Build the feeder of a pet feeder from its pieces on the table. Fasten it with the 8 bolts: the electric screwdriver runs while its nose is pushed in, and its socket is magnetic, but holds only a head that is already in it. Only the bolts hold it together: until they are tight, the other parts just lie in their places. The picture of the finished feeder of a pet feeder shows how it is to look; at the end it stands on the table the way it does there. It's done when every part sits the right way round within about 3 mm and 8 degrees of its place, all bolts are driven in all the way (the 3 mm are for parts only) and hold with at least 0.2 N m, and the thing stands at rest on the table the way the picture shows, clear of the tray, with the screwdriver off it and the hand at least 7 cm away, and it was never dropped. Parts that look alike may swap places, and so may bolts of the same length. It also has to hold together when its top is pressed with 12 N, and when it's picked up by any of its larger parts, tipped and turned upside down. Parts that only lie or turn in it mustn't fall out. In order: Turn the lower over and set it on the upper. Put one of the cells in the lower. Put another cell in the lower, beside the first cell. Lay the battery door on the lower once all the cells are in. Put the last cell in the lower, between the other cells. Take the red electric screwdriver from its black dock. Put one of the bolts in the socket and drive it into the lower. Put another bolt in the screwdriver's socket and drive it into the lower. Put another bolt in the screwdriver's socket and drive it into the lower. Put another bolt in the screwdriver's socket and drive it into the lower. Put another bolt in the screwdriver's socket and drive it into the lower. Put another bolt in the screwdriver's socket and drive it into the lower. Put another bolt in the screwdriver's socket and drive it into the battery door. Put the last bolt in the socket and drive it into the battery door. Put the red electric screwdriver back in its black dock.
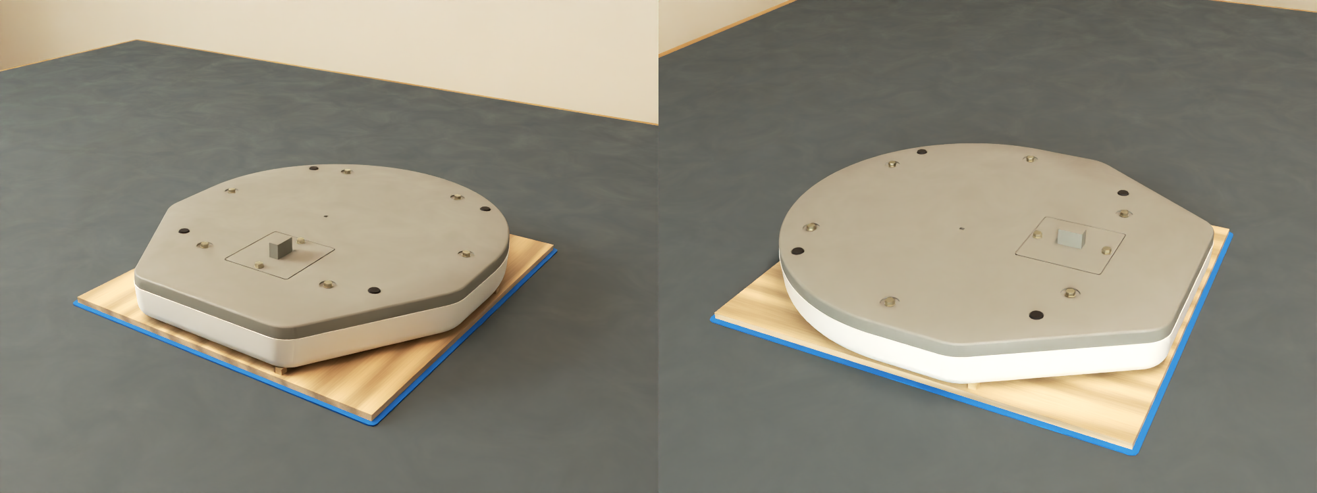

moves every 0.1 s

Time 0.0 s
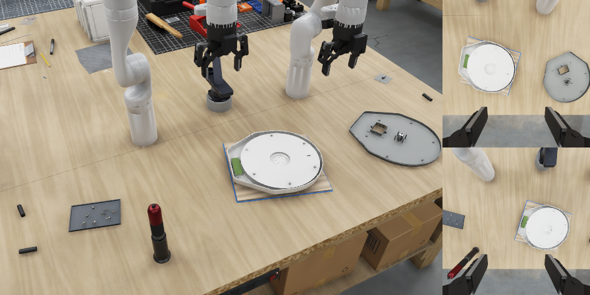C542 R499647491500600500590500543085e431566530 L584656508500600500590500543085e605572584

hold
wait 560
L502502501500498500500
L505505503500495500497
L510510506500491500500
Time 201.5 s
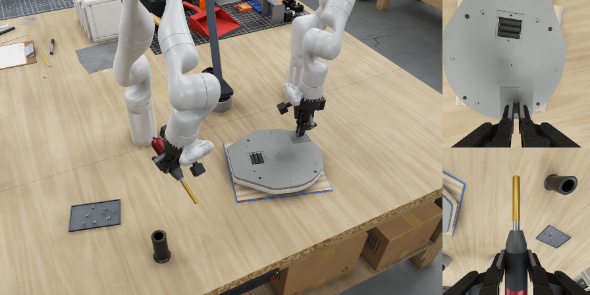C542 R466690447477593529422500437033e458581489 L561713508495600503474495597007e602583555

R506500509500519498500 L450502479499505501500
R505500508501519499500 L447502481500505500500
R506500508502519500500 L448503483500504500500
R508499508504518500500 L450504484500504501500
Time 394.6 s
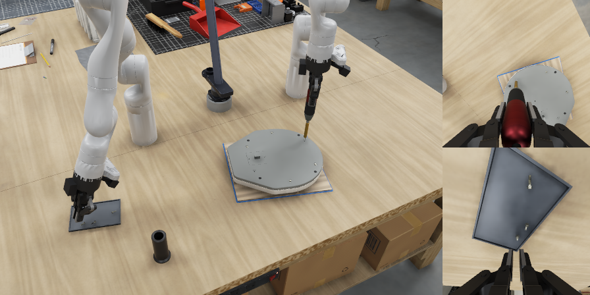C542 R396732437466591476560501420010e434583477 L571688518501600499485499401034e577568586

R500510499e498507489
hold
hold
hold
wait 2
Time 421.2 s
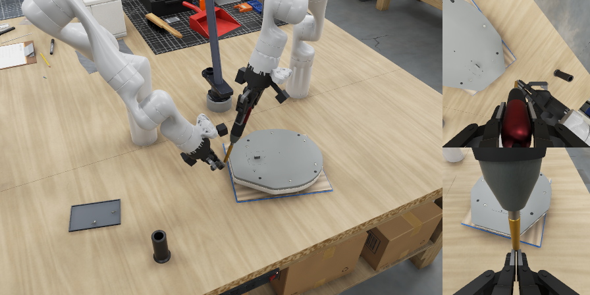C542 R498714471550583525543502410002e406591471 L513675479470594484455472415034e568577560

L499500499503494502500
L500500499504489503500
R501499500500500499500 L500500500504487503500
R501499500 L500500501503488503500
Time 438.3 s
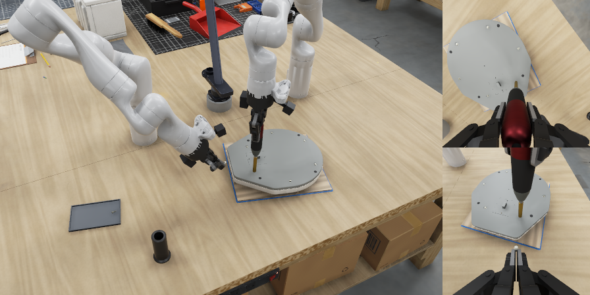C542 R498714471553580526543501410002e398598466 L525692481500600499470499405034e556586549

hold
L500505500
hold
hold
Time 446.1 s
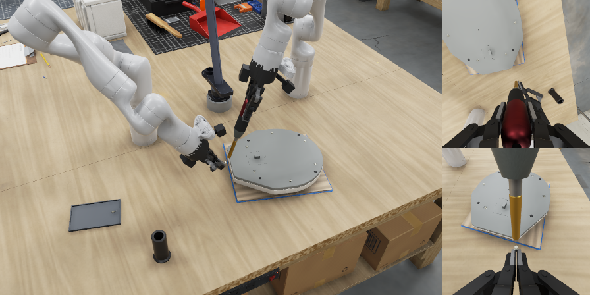C542 R498714471553580526543501410002e398598466 L516672479471595487498486401034e566577561

L495507498499499502500
hold
R500499500
hold
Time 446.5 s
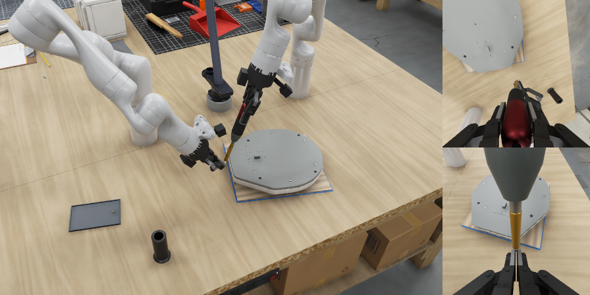C542 R498714471553580527543501410002e398598466 L514674478469594486500485401034e566577561

hold
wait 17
L500501500
L500502500
L499503500
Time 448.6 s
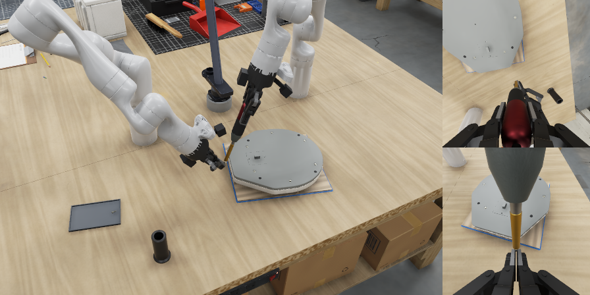C542 R498714471553580526543501410002e398598466 L514675478469594486499485401034e566577561

L499502500
L500502500
L501501500
L501500501
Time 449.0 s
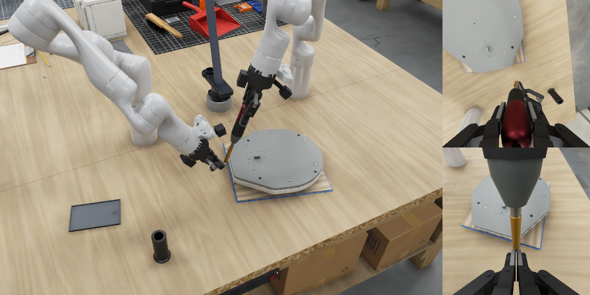C542 R498714471553581526543501410002e398598466 L514676478469594486499485401034e566577560

L500500501
L498499501
hold
L498499499
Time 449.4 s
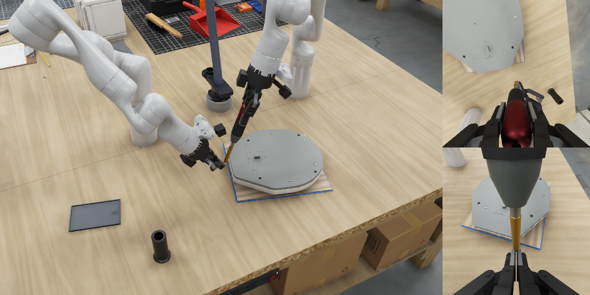C542 R498714471553580527543502410002e398598466 L514675479470594486500485401034e565577561

hold
L499499498
L500499499
L501500499
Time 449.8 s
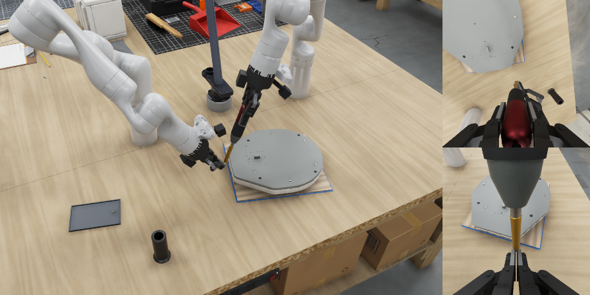C542 R498714471553581526543501410002e398598466 L514675478470594486499485401034e565578560

L502500500
L502500501
L501500502
L500500501501495501500
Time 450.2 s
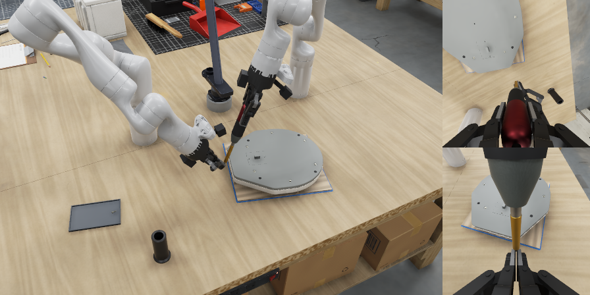C542 R498714471553580526543501410002e398598466 L514676478469594486499485401034e566577561

L499500500504490501500
L499500500505488501500
L499500501504487501500
L500499501502490501500
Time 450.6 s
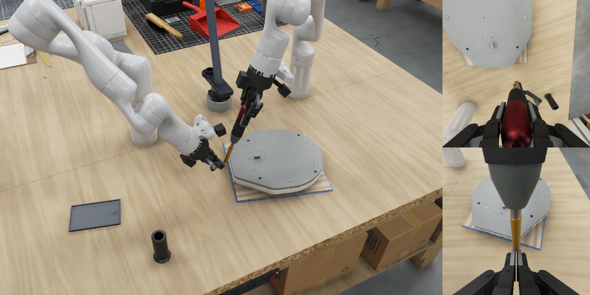C542 R498714471553580527543501410002e398598466 L514676479469594485516490402034e564577561

hold
hold
hold
hold
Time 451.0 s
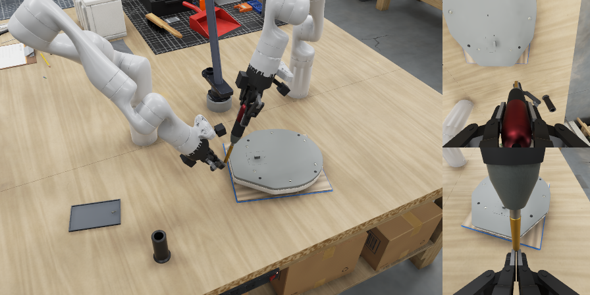C542 R498714471553580526543501410001e398598466 L514676479470594485520491402034e564577561

hold
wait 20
R500501500500500500514
R500501500500500500504
hold
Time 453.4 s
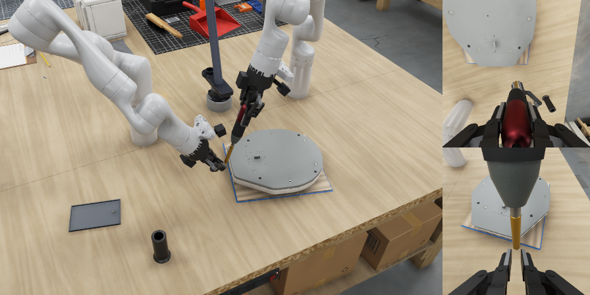C542 R498714471553580526543501410009e398598466 L514676479470594485520491402034e564577561

hold
hold
hold
R499499500
R496495498
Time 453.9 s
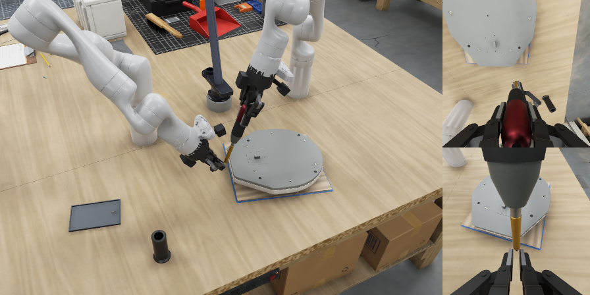C542 R498714471553580527543502410010e398598466 L514676479470594485520491402034e564577561

R492489496 L500498500
R485482492501502500500 L502495502
R479478491504505502500 L505492504501500499500
R475482490507510504500 L512493510502500496500
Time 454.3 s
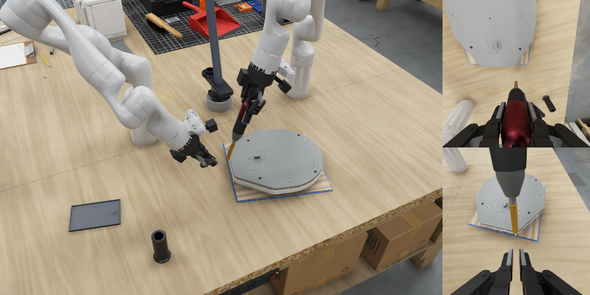C542 R491706468553581526538505408010e392595473 L516674480471595486520491402034e564577562

R475490492509513506500 L518499516503500493500
R477496493510515506500 L523505523505500489500
R481499493510515506500 L528508526506500487500
R483503495510515507500 L530510528507500486500
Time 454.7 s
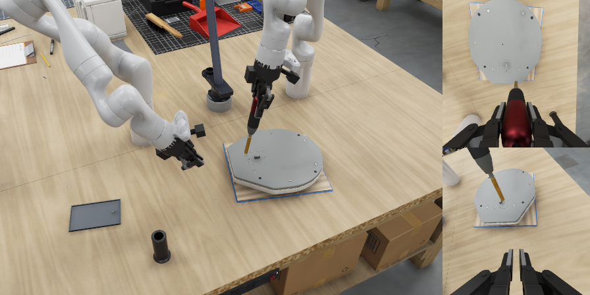C542 R482704465552581526516521404010e390591480 L526676489487599493519495402034e563575566

R484505496510515507500 L529513527507500486500
R485505496510515506500 L521518521505500489500
R485505495509515506500 L514523514503500493500
R484505495509515507500 L507521506502500497500
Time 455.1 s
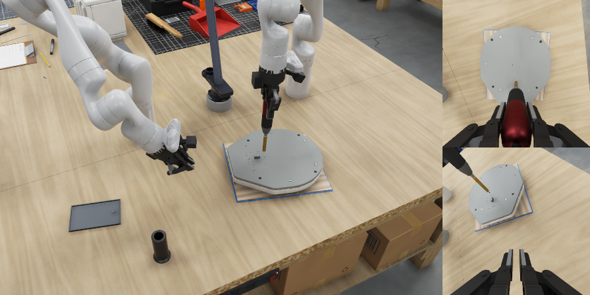C542 R475707464550582527492535407010e391589482 L534685497500600499518499402034e560575567

R484505496509515507500 L503514502
R484506496509515507500
R484506495509515507500 L500501500
R484505495509515507500
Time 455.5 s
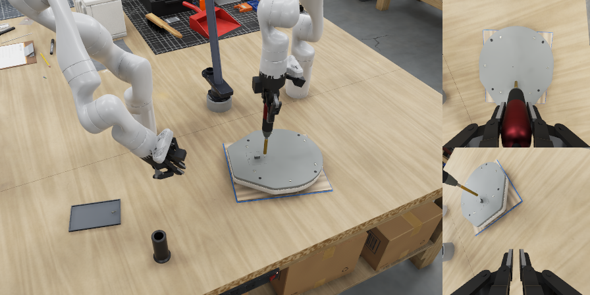C542 R468709462548583527468545417010e393587483 L535687497501600499518499402034e560576565

R484505496509515506500
R484505497508515506500
R484505496508515507500
R485505496508515507500 L500499500500500499500
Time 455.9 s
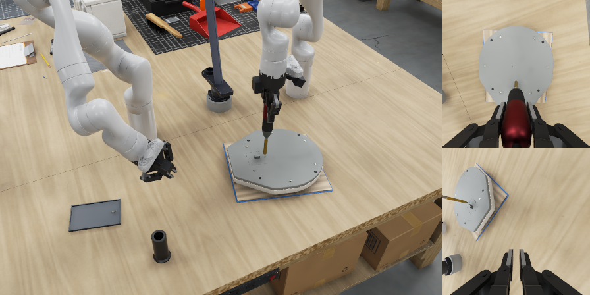C542 R461711460546584527447551432010e395586484 L535687497501600499519499402034e560576565

R485505495509516507500
R484505495508516507500 L500499500
R484506496508515507500
R484506497508515507500
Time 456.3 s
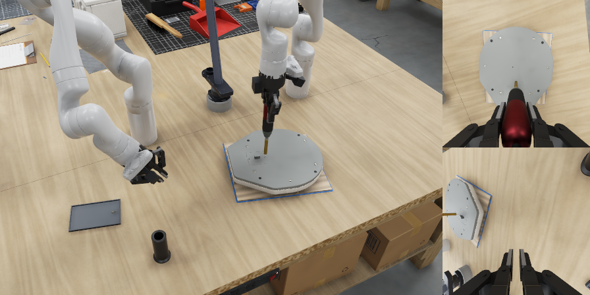C542 R455714458544585527428552453010e397585484 L535687497501600499518499402034e560576565

R484505496508516507500
R483504495508516507500
R484504495508516506500
R484505496507516506500
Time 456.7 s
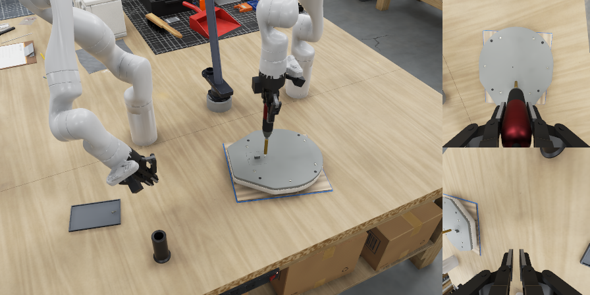C542 R448715457543586527416549478010e399585483 L535687497501600499518499402034e560576565

R484506497507515507500
R484505496508515507500
R485505496508516507500
R485505495507516507500
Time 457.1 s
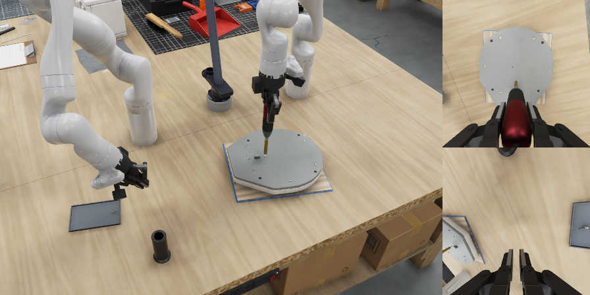C542 R441718455541587527409541504010e400585481 L535687497501600499518499402034e560576565

R485505495507516507500
R484505496507516507500
R484505497507516507500
R484504495507516507500
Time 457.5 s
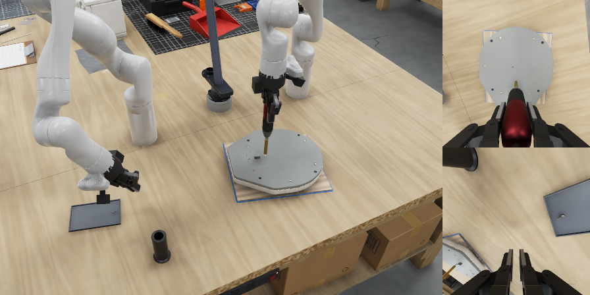C542 R434720453538588527409531529010e402586480 L535687497501600499518499402034e560576565

R483505495507516507500
R484505496506516507500
R484505497506516507500
R484505496506516507500
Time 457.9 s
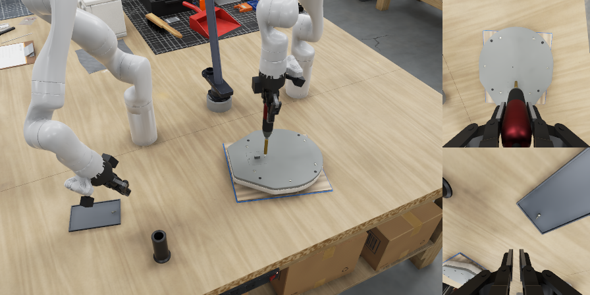C542 R427722452536589526417518553010e404587478 L535687497501600499518499402034e560576565

R484507496507517506500
R484509496507517506500
R485513496506516507500
R487519495505513506500
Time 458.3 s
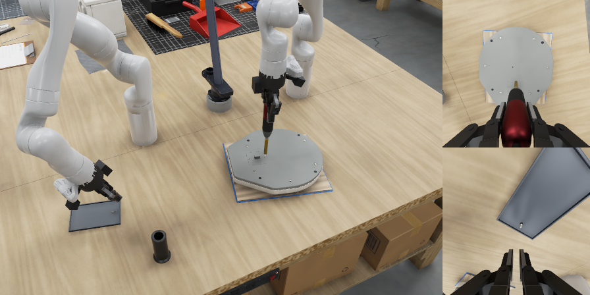C542 R421726450534590526431505572010e404589474 L535687497501600499518499402034e560576565

R490523496504510505500
R494521498502506503500
R499516500
hold
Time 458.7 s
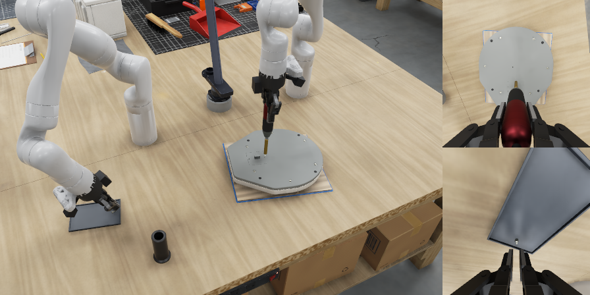C542 R419734449533590527437501577010e403594468 L535687497501600499518499402034e560576565

R500502500
hold
hold
R500500500
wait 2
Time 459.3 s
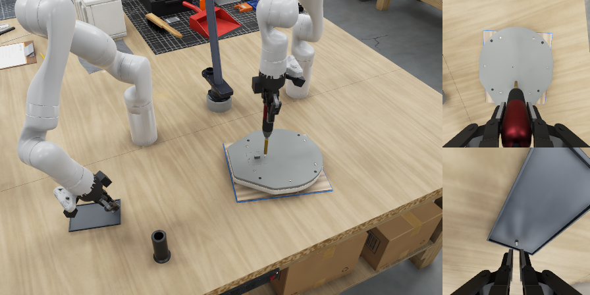C542 R419734449533591526436501577010e403595468 L535687497501600499518499402034e560576565

hold
hold
hold
hold
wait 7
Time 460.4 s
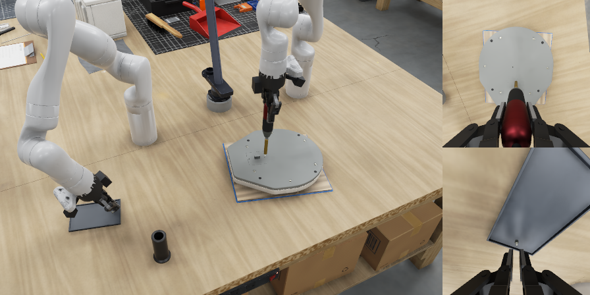C542 R419734449533591526436501577010e403595468 L535687497501600499518499402034e560576565

hold
hold
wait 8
R500501500 L500500500
R500505501 L499502500
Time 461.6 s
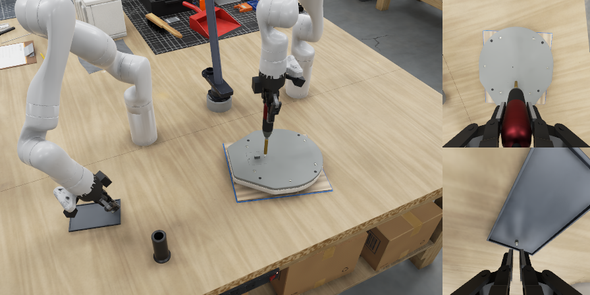C542 R419734449533591526436501577010e403595468 L535687497501600499518499402034e560576565

R500509502501499501500 L499503500
R500509502 L499503501
R500506500500500500490 L500502500
R499503500500500500500 L500502500
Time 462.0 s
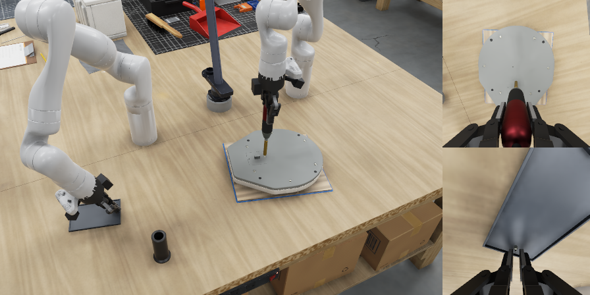C542 R419738450532591527436500577010e403597466 L534689497501600499518499402034e559576565

hold
L500500500
hold
hold
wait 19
